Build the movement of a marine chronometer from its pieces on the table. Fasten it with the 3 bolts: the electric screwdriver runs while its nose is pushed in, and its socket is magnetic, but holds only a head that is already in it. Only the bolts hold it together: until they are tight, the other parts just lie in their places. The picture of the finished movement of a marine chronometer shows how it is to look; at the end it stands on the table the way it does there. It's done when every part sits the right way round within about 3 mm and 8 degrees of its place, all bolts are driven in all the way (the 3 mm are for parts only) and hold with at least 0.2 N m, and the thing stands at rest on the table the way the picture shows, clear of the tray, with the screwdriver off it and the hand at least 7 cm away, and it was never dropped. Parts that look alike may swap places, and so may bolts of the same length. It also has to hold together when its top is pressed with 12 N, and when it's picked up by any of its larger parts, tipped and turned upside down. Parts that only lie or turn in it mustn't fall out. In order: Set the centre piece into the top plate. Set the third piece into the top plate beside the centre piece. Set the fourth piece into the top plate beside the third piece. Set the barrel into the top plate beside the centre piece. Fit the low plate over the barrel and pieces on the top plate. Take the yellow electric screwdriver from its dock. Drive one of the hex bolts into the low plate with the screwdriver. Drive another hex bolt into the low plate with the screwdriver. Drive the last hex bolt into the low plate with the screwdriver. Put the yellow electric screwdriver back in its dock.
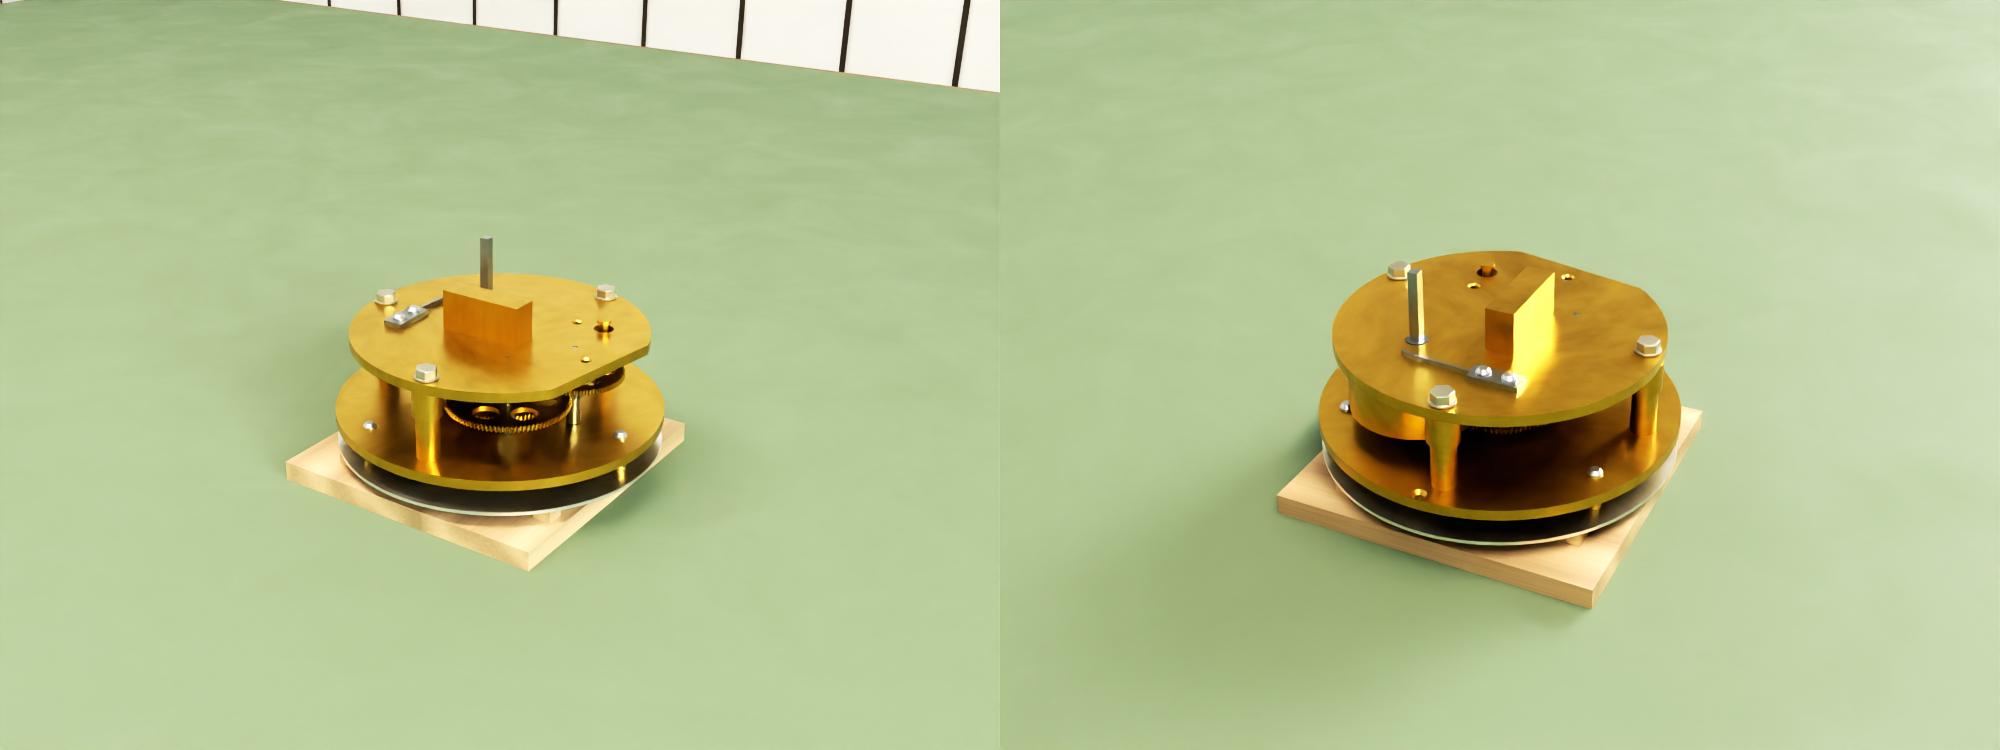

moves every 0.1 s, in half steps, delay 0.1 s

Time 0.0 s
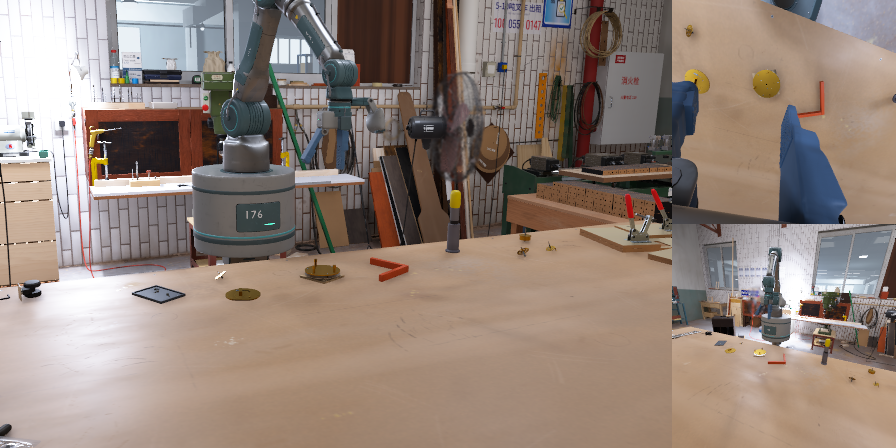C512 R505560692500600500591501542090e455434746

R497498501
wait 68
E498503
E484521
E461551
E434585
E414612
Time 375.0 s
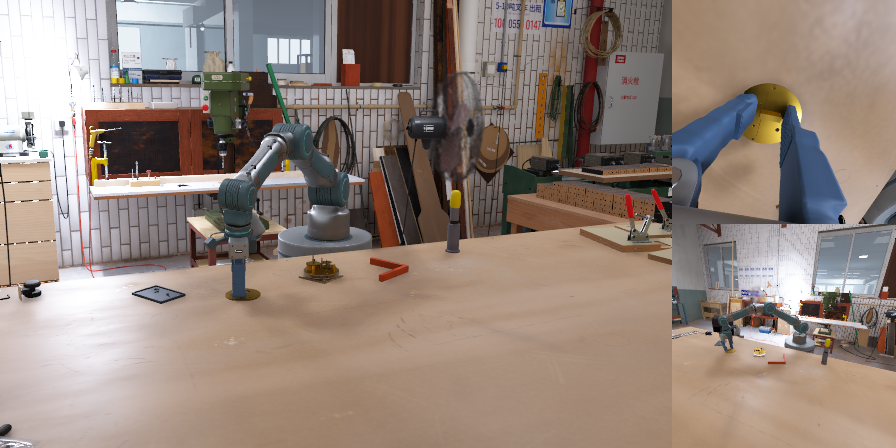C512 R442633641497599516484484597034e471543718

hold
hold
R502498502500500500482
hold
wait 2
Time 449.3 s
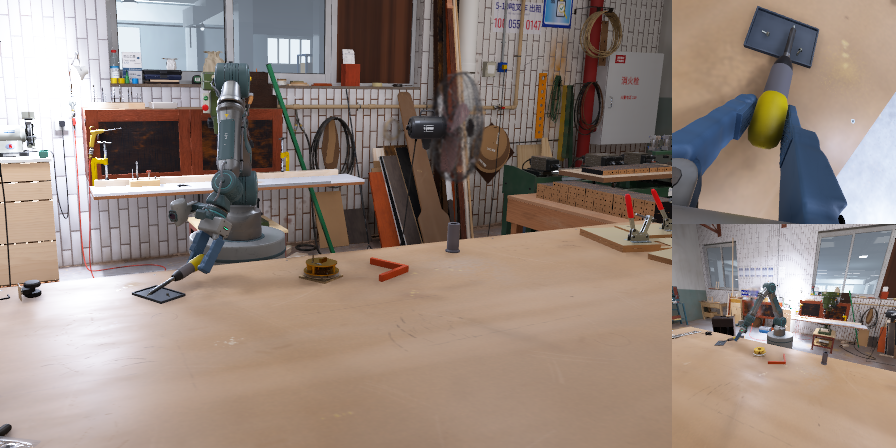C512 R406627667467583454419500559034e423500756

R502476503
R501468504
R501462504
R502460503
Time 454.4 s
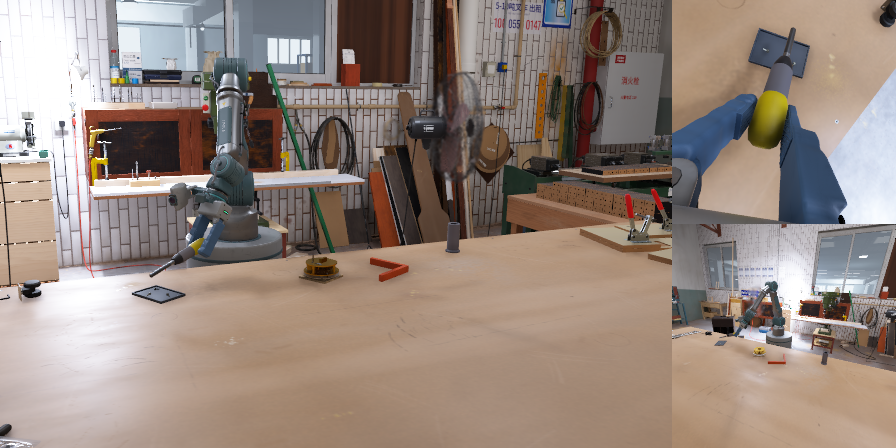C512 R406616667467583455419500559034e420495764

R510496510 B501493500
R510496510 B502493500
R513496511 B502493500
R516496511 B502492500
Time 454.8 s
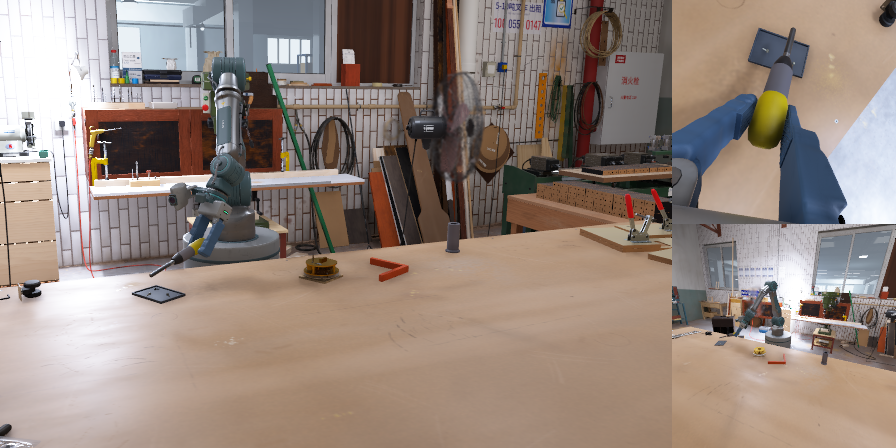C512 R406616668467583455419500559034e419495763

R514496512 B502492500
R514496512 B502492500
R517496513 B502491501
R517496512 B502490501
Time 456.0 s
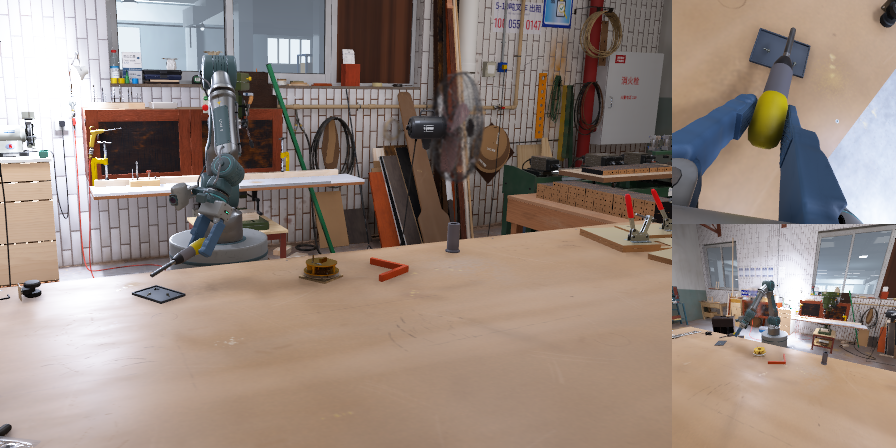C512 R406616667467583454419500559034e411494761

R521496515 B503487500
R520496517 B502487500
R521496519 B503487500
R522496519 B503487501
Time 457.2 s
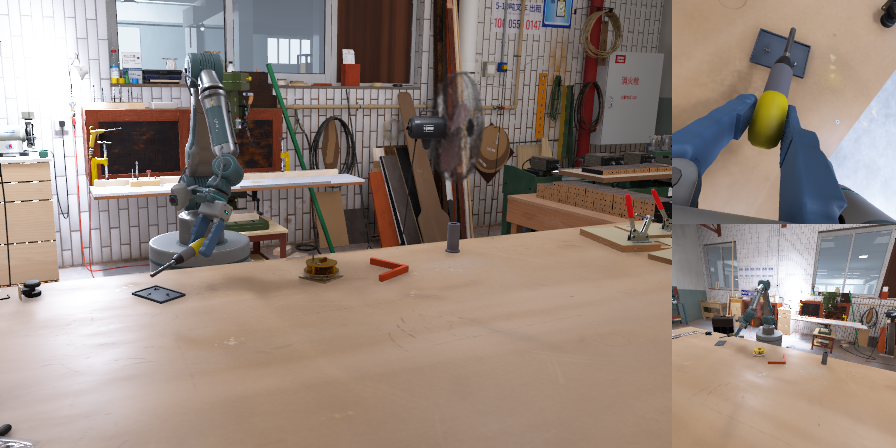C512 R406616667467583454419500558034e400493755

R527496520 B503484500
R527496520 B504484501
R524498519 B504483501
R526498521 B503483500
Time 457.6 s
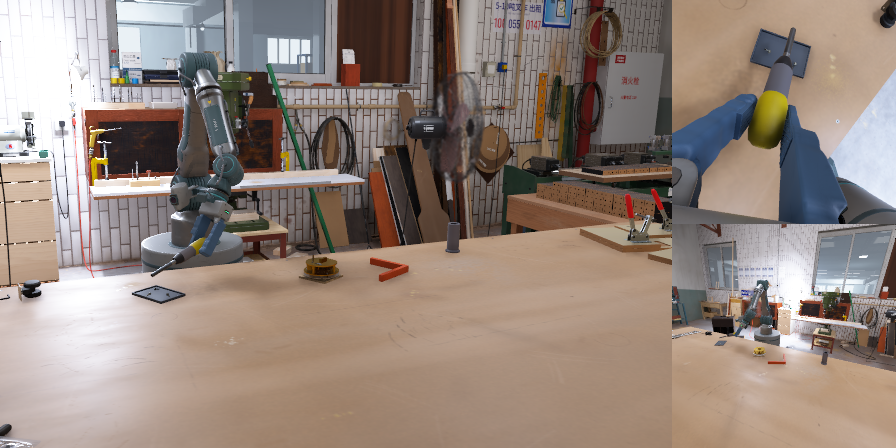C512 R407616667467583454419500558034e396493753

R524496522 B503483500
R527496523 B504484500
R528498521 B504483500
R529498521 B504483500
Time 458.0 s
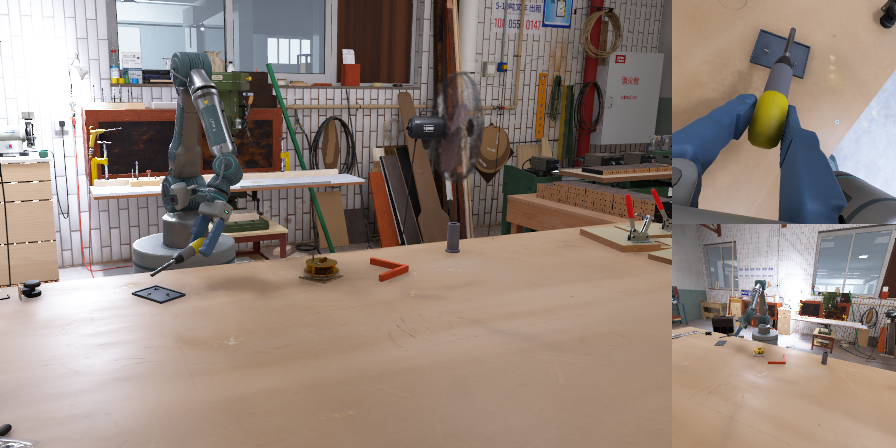C512 R407616667468583454419501558034e392492750

R527496522 B503483500
R528496521 B503483500
R527496522 B504482501
R526498521 B504482501
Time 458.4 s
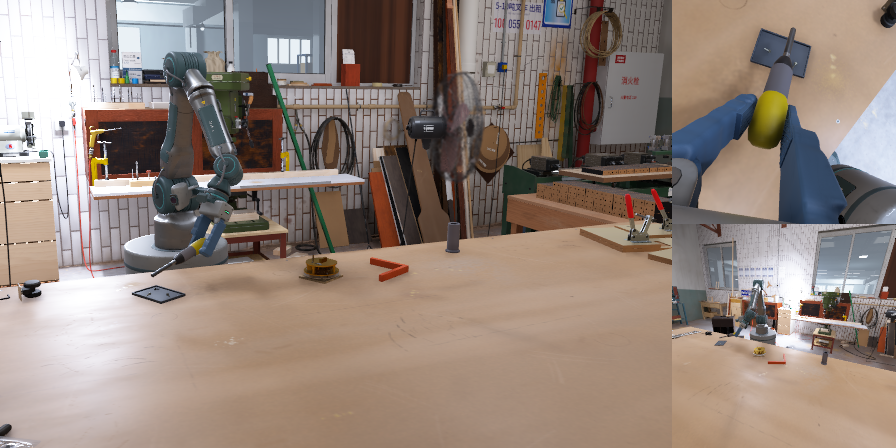C512 R407616667467583454419500558034e387492747

R528498521 B504482500
R528496524 B504483500
R528496521 B504482500
R528496521 B503482500
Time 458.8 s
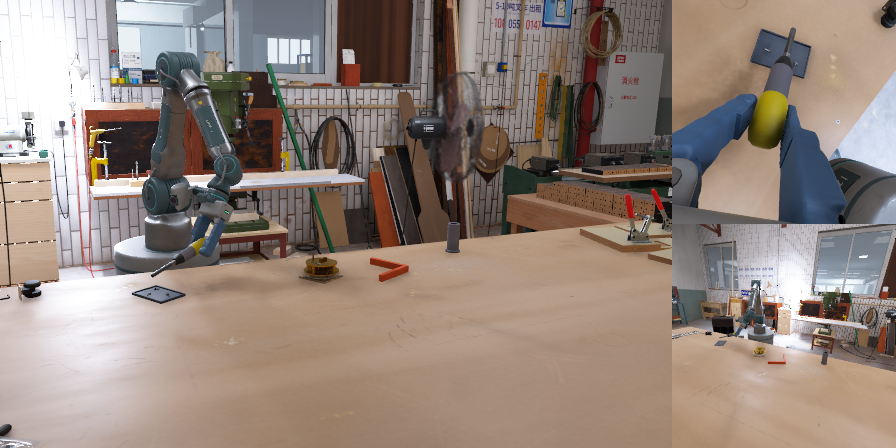C512 R407616667467583454419500558034e383493743

R527496522 B503482500
R527496523 B504483500
R528498521 B504482500
R529498521 B504482501
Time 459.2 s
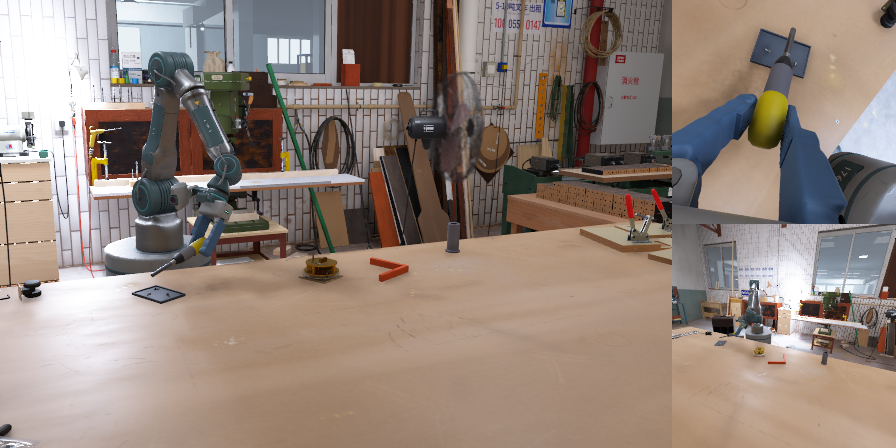C512 R407616667468583454419501558034e379493739

R527496522 B504482501
R527496522 B504482500
R527498522 B504482500
R527496522 B504483500
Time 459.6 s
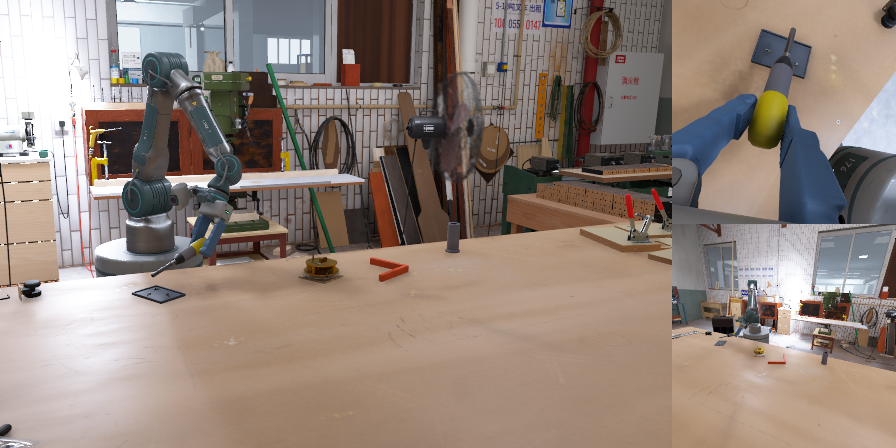C512 R407616667468583454419500558034e375493735

R528496521 B503483500
R527496522 B503482500
R526496521 B504482500
R527496520 B504483500
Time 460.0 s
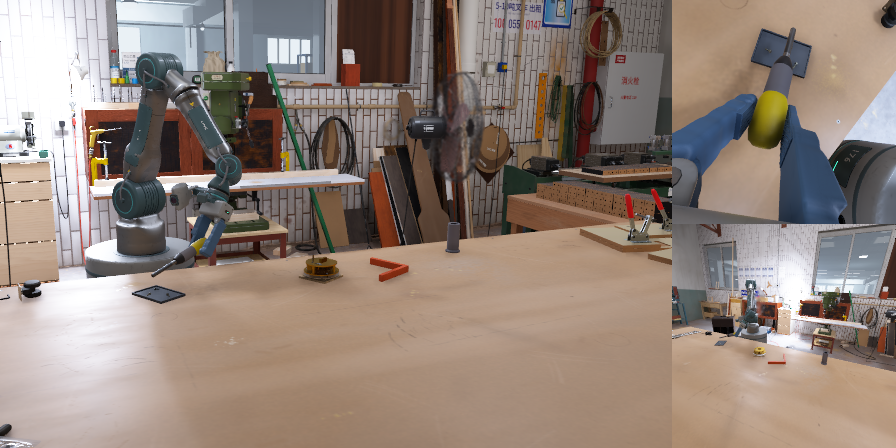C512 R407616667468583454419500558034e372494732

R526498521 B504483501
R525498523 B503483501
R526496521 B503483500
R526496521 B504483500
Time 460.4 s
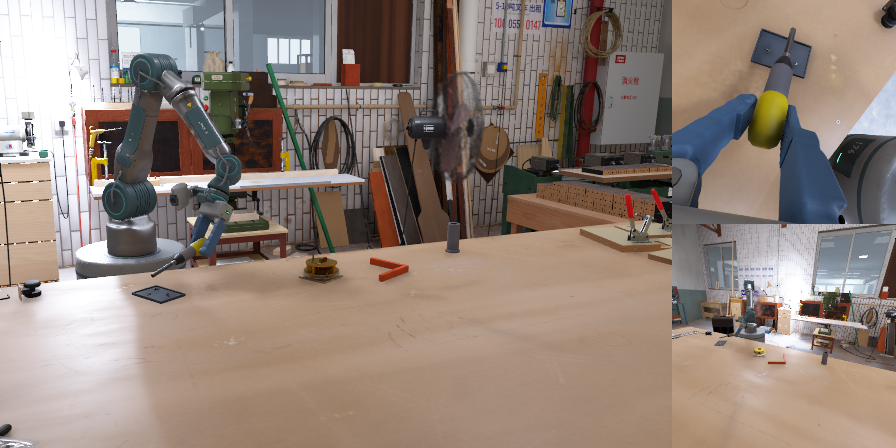C512 R407616667468583454419500558034e369495728

R524496519 B504483500
R525498519 B503484500
R523496520 B503484500
R523496520 B504484500
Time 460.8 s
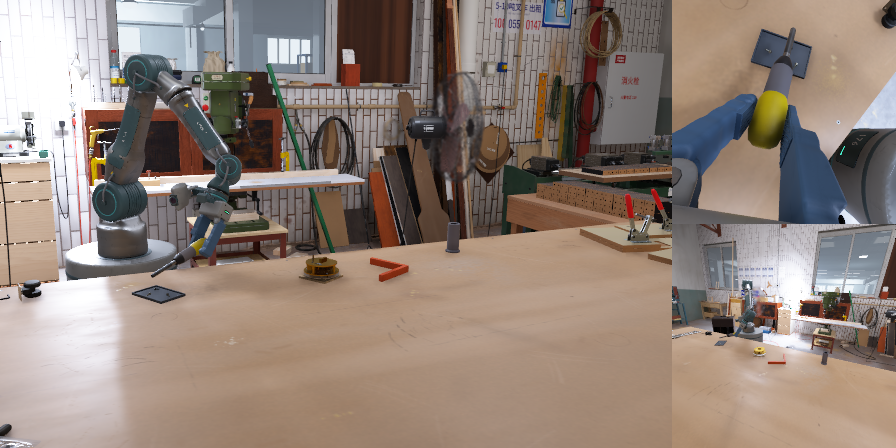C512 R407616667468583454419500558034e366496724

R523496520 B504484500
R525496519 B503484501
R524496519 B503485501
R522496519 B503485500
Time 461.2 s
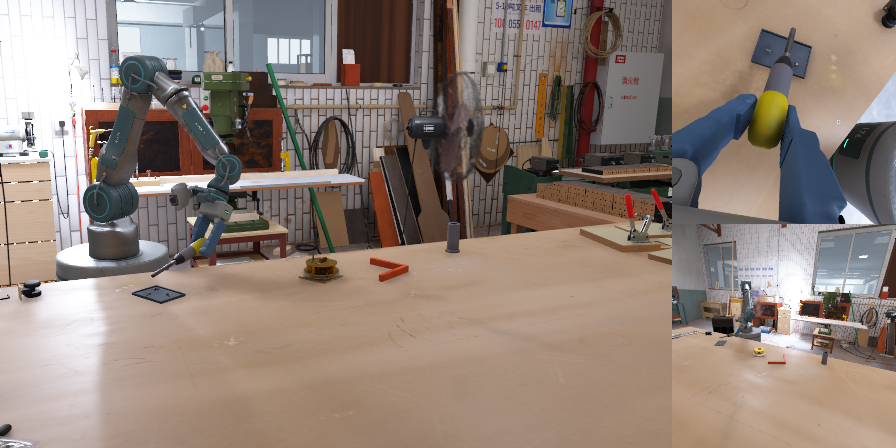C512 R407616667468583454418501558034e364496721

R522498519 B503485500
R520496517 B503485500
R520496517 B503486500
R521496517 B503486500
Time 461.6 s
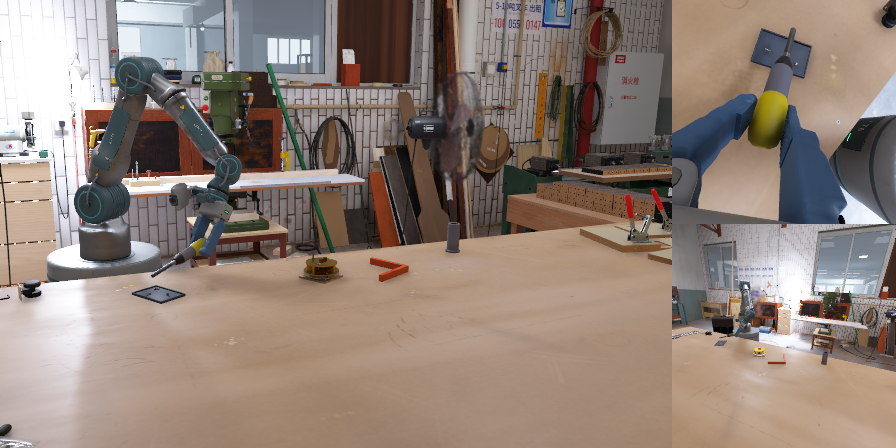C512 R407616667468583454418501558034e362497718

R522496519 B503486500
R520496517 B503486500
R519496516 B503487500
R518496517 B502487500
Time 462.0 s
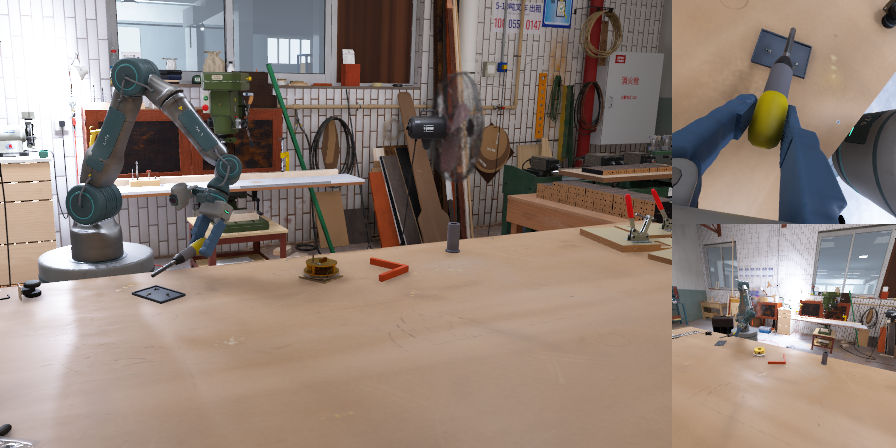C512 R407616667468583454418501558034e360499716

R518498517 B502487501
R516496515 B503488501
R518496514 B503488500
R518496514 B502489500
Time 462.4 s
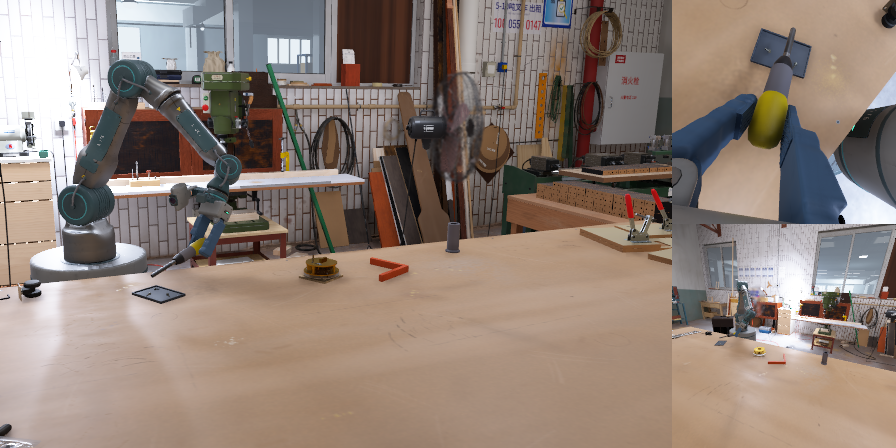C512 R406616667468583454418501558034e358500713

R515496514 B502489500
R515496514 B502489500
R514496512 B503489500
R514496515 B502490500
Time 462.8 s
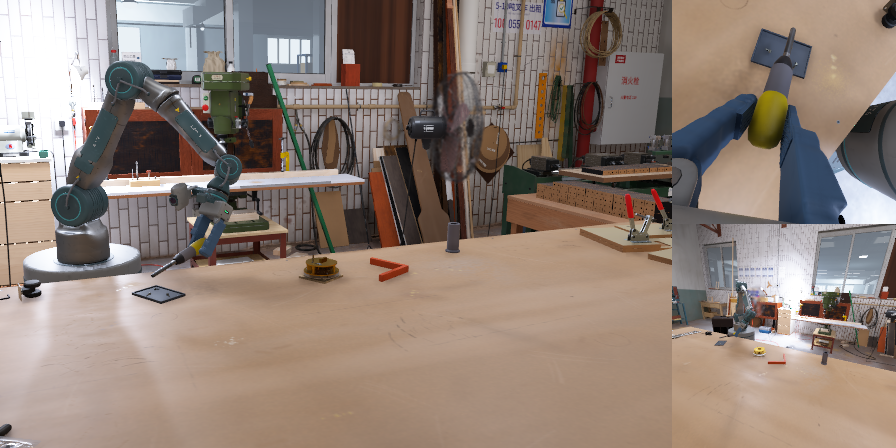C512 R407616667468583454418501558034e356501711

R515496514 B502491500
R512496513 B502491500
R511496512 B502491500
R510496510 B502491500
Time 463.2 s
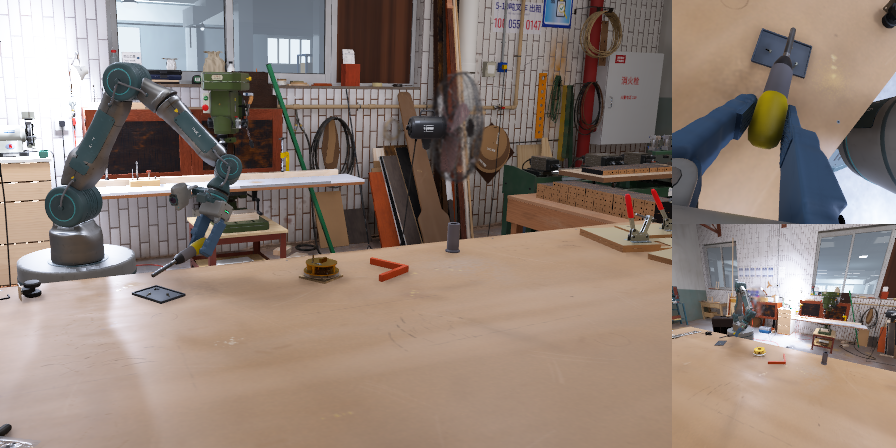C512 R407616667468583454418501558034e355502710

R510496510 B502492500
R510496510 B502492500
R510496510 B501493500
R509496508 B501493501
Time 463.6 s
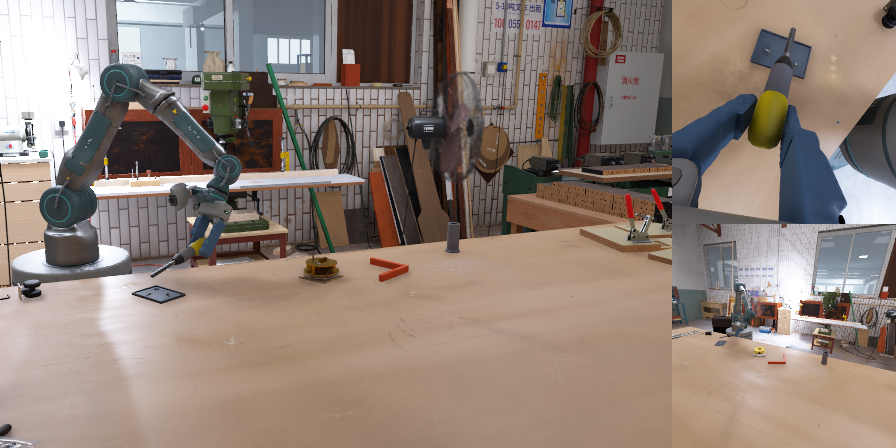C512 R406616667468583454418501558034e354503708

R509496508 B501494501
R508496507 B501494500
R506496508 B501495500
R505496506 B501495500
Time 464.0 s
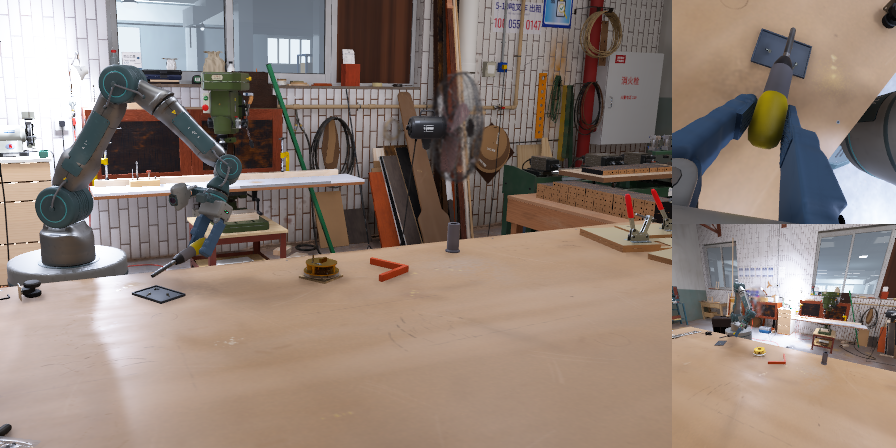C512 R407616667468583454418501558034e353504707

R506496508 B501495500
R505496506 B501496500
R504496505 B501496500
R504496505 B501497500
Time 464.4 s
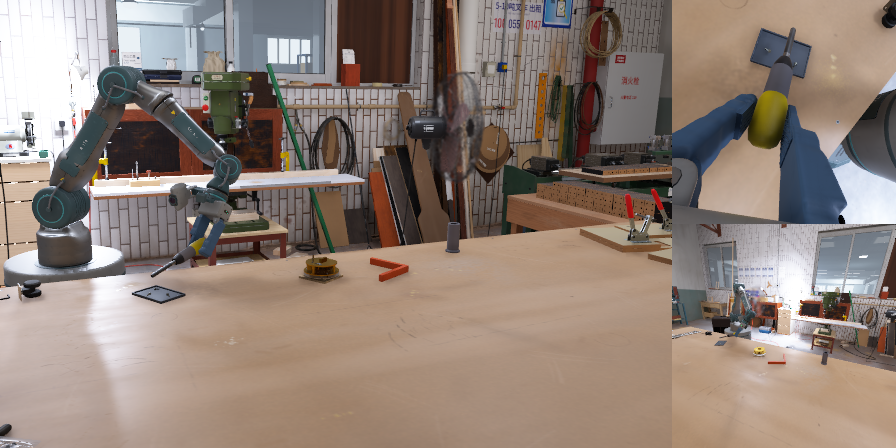C512 R406616667468583454418501558034e353504707

R502496503 B501497500
R502496503
R500496503 B500498500
hold
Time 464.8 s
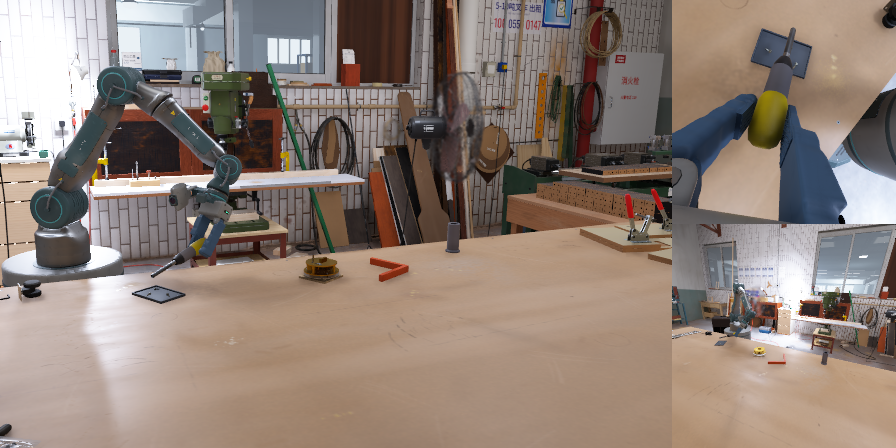C512 R406616667468583454418501558034e352504706

R498496501
hold
hold
hold
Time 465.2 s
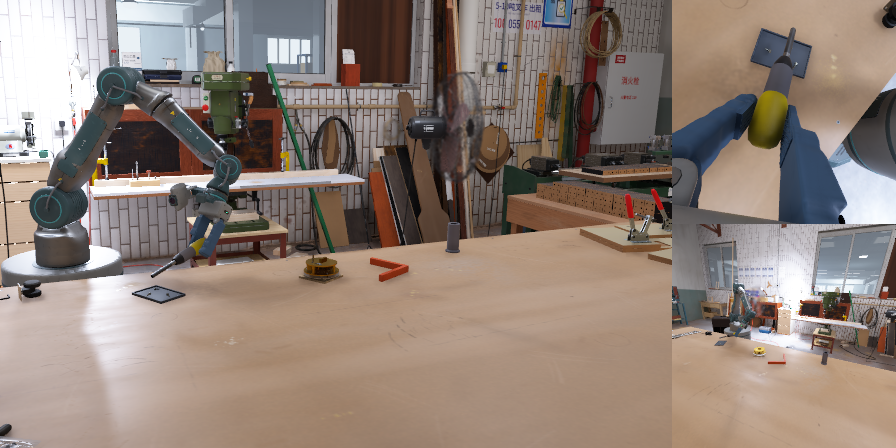C512 R406616667468583454418501558034e352505706

hold
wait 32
R494496502500496500500
R485498506500490500500
R472502513500482500500
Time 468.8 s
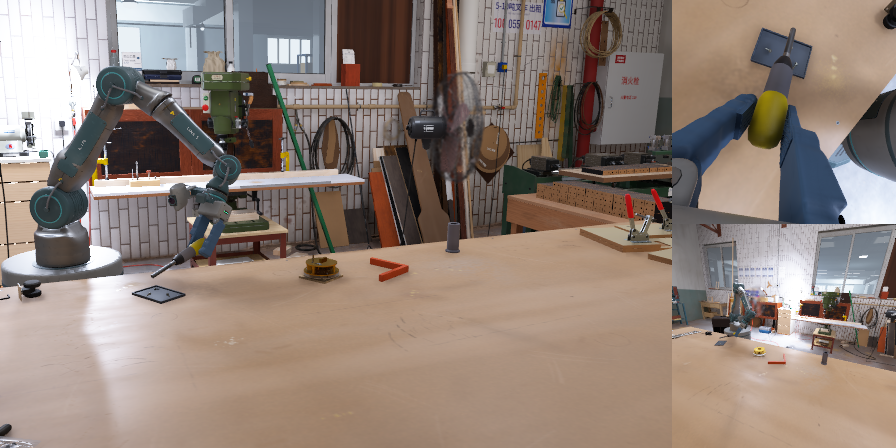C512 R406616667469583454417500556034e352504706

R460508520500472500500
R453516522500468500500
R455522522500468500500
R465524516500476500500
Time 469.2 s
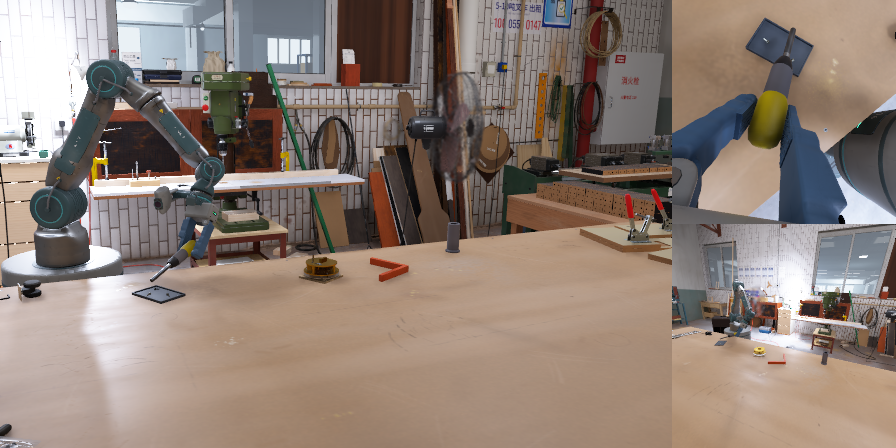C512 R398620671480583449407500538034e344500709

R478522511500486500500
R489518506500494500500
R494510502
R498502501
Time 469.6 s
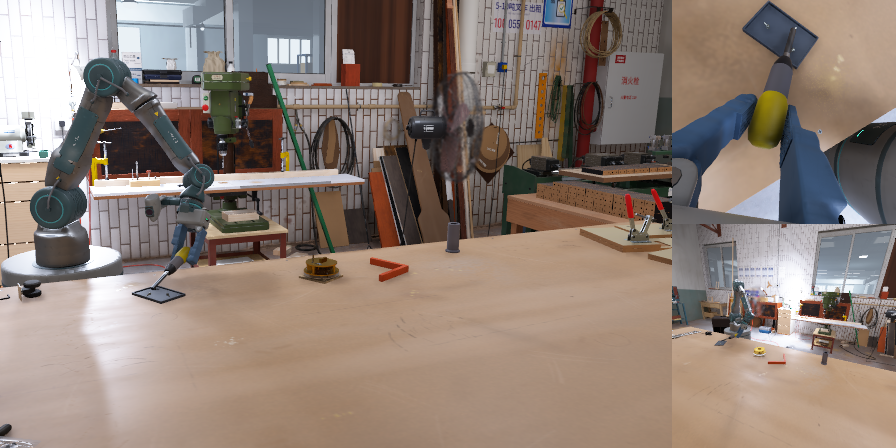C512 R394625673485584447404500528034e342499710

R498498501
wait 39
R499494502
R499488502
R497480503
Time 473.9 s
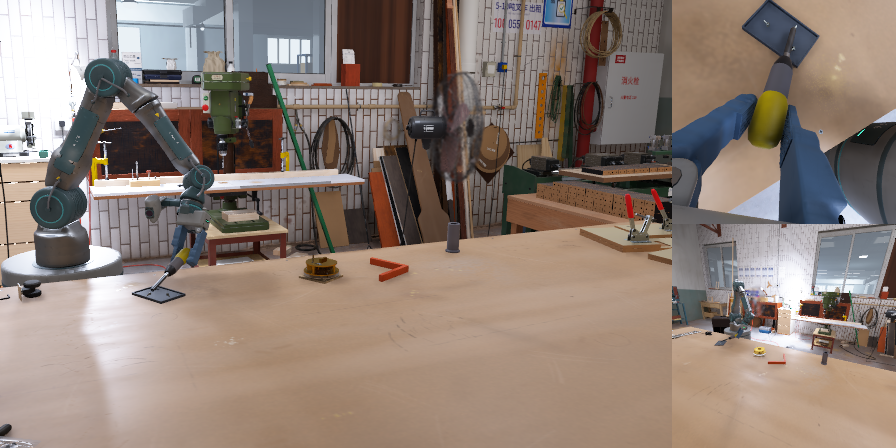C512 R394625673484584447404500528034e342499710

R498470499502500499500
R498458494507500496500
R496446485514502492500
R490440474524504489500
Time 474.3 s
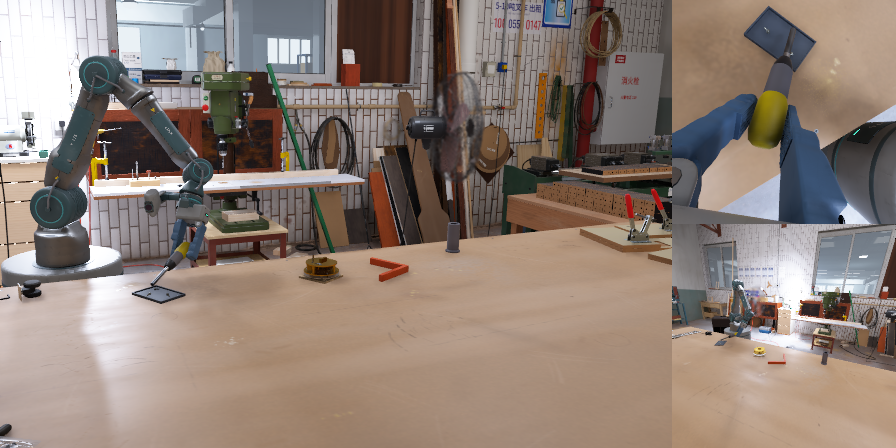C512 R394620673485585449404500528034e337497710

R490440465531504485500
R492442460538504482500
R490444457542504482500
R489446455544506481500
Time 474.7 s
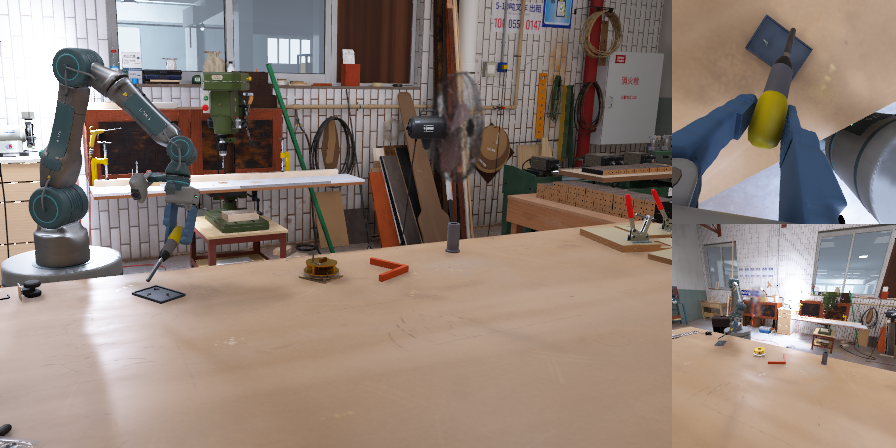C512 R392608666493596471405503531034e322492706

R484448455546506481500
R483450453548506480500
R479450450552506480500
R478450449554506479500
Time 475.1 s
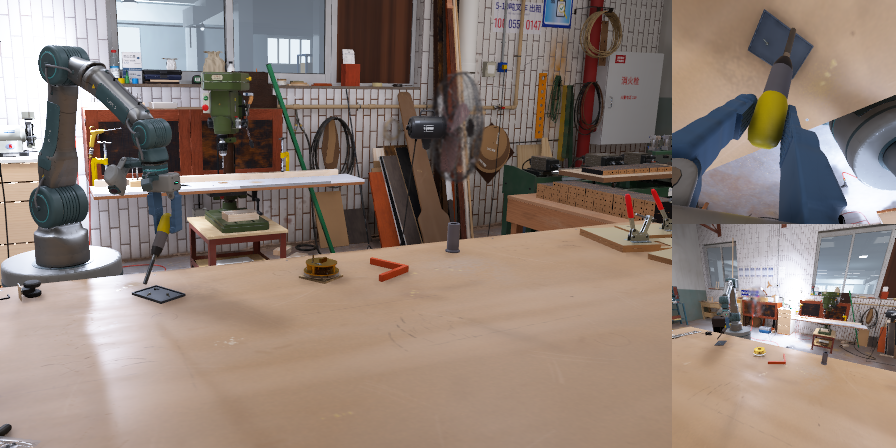C512 R389598656507600507407504537034e316492701

R478458451555504480500
R480470456551504481500
R482486464542504485500
R484500474533502489500
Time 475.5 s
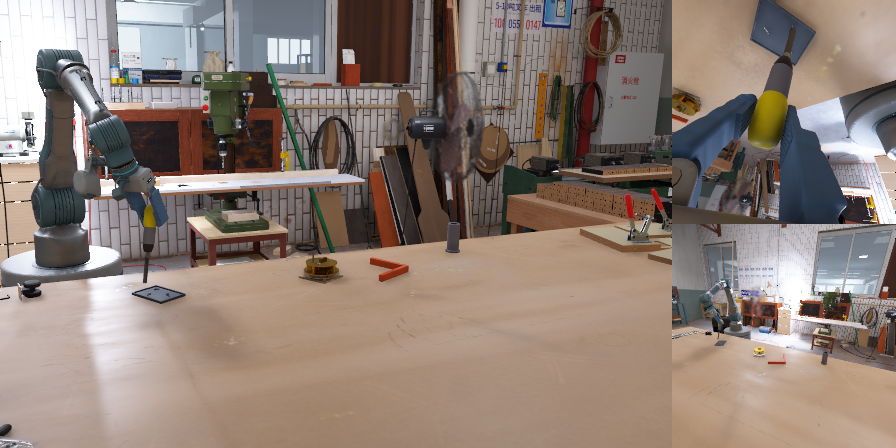C512 R385590645522587544409502541034e319495686

R487512486520502495500
R493518494510502498500
R496516502
R498512501
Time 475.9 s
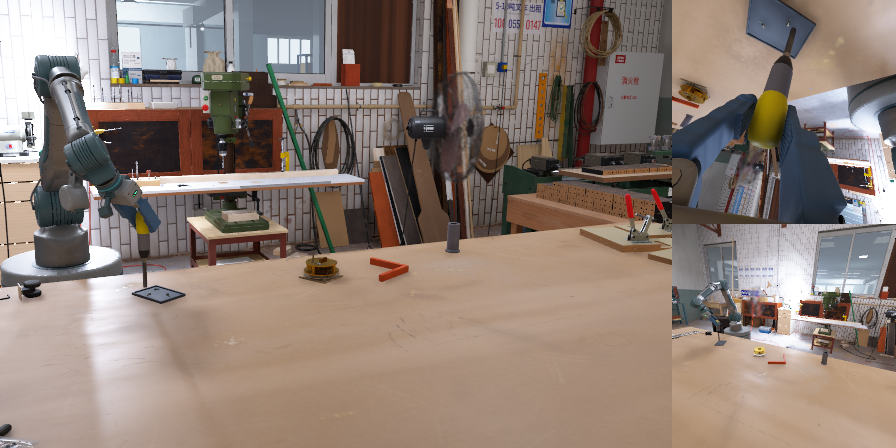C512 R383592641527577558410499543034e321499676

R498506501
hold
hold
hold
